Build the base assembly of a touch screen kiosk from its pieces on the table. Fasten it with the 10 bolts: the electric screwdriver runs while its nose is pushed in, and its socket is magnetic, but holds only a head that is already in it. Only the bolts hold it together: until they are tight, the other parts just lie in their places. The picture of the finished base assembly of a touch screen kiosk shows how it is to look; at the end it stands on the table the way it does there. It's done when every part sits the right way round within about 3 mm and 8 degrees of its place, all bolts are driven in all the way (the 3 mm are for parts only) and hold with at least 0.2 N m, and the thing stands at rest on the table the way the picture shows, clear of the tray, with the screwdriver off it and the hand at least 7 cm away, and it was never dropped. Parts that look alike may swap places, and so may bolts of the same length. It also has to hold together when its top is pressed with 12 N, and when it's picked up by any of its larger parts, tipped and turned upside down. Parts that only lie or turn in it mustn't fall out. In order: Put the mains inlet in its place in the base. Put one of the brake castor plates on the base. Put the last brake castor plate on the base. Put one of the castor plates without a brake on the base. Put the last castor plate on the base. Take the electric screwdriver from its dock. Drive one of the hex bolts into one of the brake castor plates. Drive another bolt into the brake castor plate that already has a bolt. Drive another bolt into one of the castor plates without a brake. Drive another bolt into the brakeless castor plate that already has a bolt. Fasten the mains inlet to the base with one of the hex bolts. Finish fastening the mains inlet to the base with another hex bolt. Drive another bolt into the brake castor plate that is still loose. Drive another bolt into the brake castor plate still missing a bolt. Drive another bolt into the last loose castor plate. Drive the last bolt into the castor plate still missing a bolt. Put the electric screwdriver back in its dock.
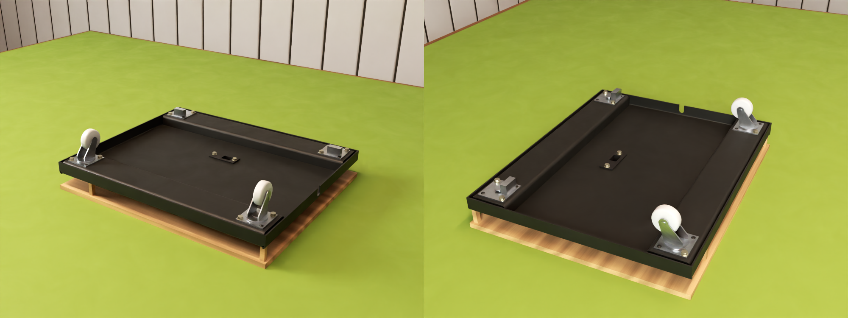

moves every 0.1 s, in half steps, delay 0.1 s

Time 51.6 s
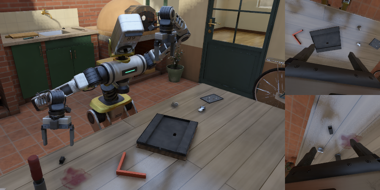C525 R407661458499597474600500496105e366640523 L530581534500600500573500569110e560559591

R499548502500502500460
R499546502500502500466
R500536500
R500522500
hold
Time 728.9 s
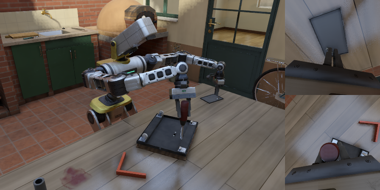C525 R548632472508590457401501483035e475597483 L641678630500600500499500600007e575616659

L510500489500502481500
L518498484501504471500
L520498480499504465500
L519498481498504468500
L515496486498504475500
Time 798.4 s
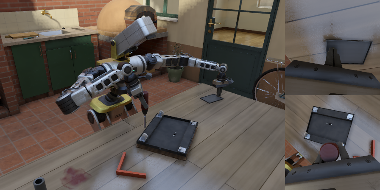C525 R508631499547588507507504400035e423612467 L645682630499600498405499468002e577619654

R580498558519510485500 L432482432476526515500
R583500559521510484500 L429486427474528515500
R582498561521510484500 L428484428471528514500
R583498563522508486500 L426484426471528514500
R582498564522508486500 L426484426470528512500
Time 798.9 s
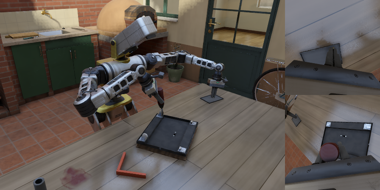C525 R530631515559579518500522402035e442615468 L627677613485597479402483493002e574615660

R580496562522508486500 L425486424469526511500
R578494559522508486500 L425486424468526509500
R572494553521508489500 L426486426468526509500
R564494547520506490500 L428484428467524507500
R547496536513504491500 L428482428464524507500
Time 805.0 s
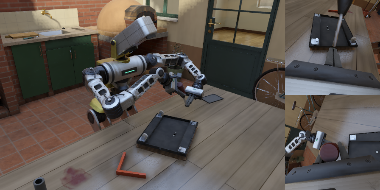C525 R559630537572562532496549413035e467622477 L569661553447551432421501562002e575619658

L496494498
L498496497
L497498495
L497500495
L497500495
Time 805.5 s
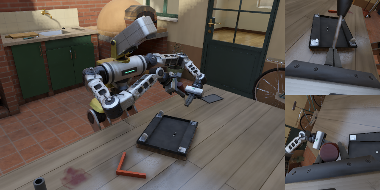C525 R559630537572562532496549413035e467622477 L569661553448552432421501561002e575619658

L498500497503500498500
L497498499515500490500
L498496501524500482500
L501494502526500478500
L501492502522500483500
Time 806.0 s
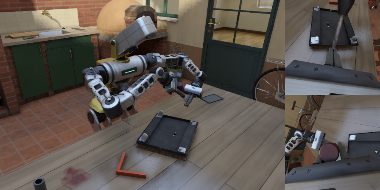C525 R559630537572562531496549413035e467622477 L568661553453565440421500561002e576620656

L500494500511500491500
hold
L499496498500500500500
hold
hold
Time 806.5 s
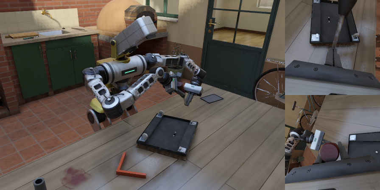C525 R559630537572562531496549413035e467622477 L569660553458572445421500561002e577620654

L499498498
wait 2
R501502502503508505500
R500504500514530517500 L497496499
R499506498523552528500 L497494499
R498508497529570538500
R497508495534580545500
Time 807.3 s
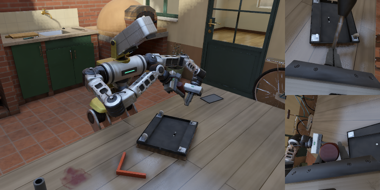C525 R559630536570567522473555421035e471620479 L569660553458572445421500561002e577620654

R495508496535584547500
R493508497533580543500
R494506499528568537500
R496504500520550528500
R497504502510526515500 L500498500
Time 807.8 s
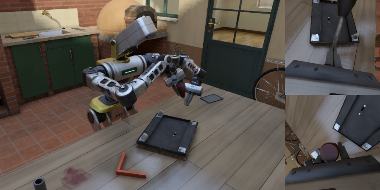C525 R557631535548588502414547479035e483611488 L569660553458572445421500561001e577620654

R498502501
R500502500500502500500
R500502500
hold
hold
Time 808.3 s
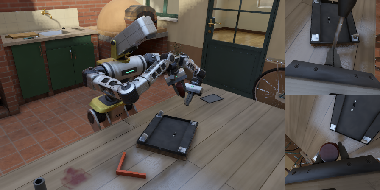C525 R557632535543590501410543492035e485610490 L569660553458572445421500561001e577620654

hold
hold
hold
hold
hold
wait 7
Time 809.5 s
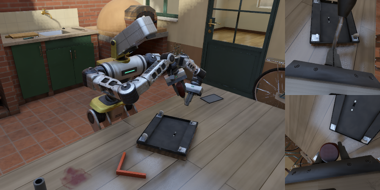C525 R557632535543590501410543492035e485610490 L569660553458572445421500561001e577620654

hold
hold
hold
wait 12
L499500498498500501514
hold
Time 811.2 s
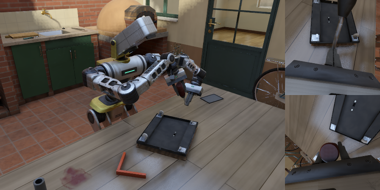C525 R557632535543590501410543492035e485610490 L569660553458572445421500561001e577620654

hold
hold
L503502505
L508500512
R496494498 L518494517503498493500
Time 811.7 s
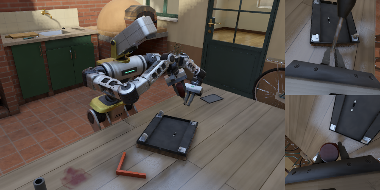C525 R557632535542591501410542492035e485610490 L569660553457572445421500561015e577620654

R492486491500498500500 L538482523507490481500
R479482478496492500500 L558470527512482466500
R456488454488482500500 L569460527517474453500
R435494432481472500500 L574454526522470445500
R426498422477466501500 L576450530523468443500
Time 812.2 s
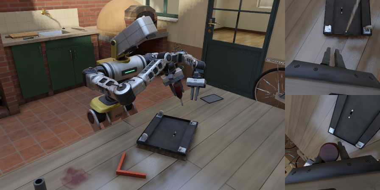C525 R550630528542591499411541481035e481609486 L583653560488585449415518550015e575615658

R426500422475464502500 L575448532521468444500
R427500423476464503500 L574446531519470445500
R425500424476464503500 L565450527518474450500e515500476
R425500424476464503500e412510466 L552462521515478460500
R424500425474464505500 L533476514510486475500e510500482
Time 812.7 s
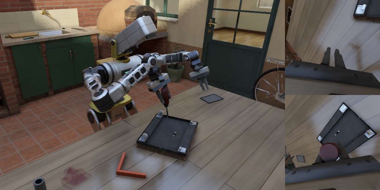C525 R530630507542590493423531444035e458610472 L601639568542585469421551534015e577614655

R425502424475464506500 L516490506504494488500
R425500424477464505500 L504496502502498496500
R424502423477466505500
R431506430477468505500
R450522451483476506500
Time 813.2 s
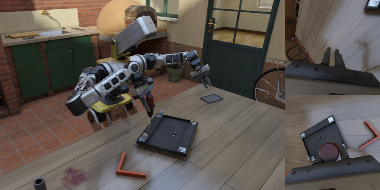C525 R510631486542590486446513417035e431613467 L605637569551582474424557532015e579614652

R470534472491486504500
R487536487497494502500
R498526497
hold
hold
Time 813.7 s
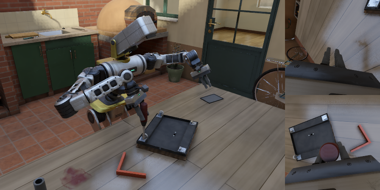C525 R505639481541590485454506411035e419616468 L605637569550582474424557532015e579614652

hold
hold
hold
hold
hold
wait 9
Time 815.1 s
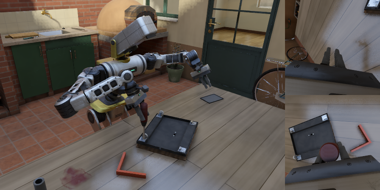C525 R505638481541590485454506412035e419616468 L605637569550582474424557532015e579614652

hold
hold
hold
hold
hold
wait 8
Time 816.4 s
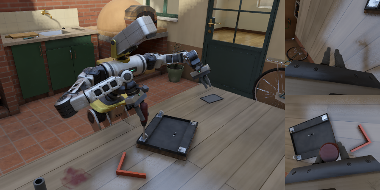C525 R505638481541590485454506412035e419616468 L605637569550582474424557532015e579614652

hold
hold
hold
hold
hold
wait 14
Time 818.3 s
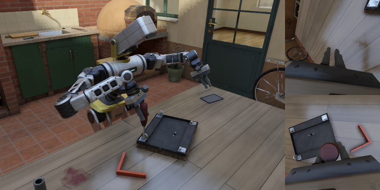C525 R505638481541590485454506412035e419616468 L605637569550582474424557532015e579614652

hold
hold
hold
hold
hold
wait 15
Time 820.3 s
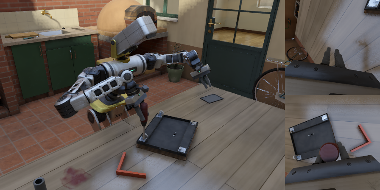C525 R505638481541590485454506412035e419616468 L605637569550582474424557532015e579614652

hold
hold
hold
hold
hold
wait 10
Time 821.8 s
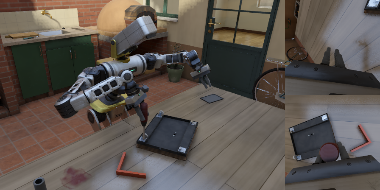C525 R505638481541590485454506412035e419616468 L605637569550582474424557532015e579614652

hold
hold
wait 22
R498500501
R499500503
R502502503
